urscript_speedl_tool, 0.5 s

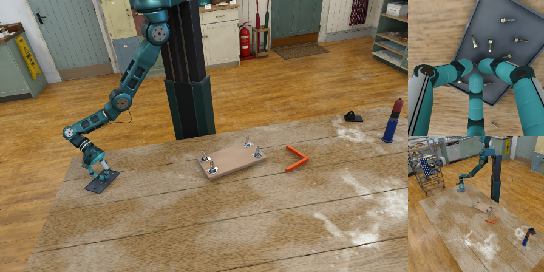R -567 842 978, 18 98 -10, -85 21 48, 11, tips 0 -14 152, 11 7 153, -12 7 153. Base. Camera 870, -6 56 82, 99 11 0

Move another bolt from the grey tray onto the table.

speedl(in_tool([0.001, -0.003, 0.018, -0.01, 0.00, -0.01]), a=5)
rq_move(236)
set_thumb([0.000, 0.000, 0.000])
set_index([0.000, 0.000, 0.000])
set_middle([0.000, 0.000, 0.000])
set_base([0.000, 0.000, 0.000])
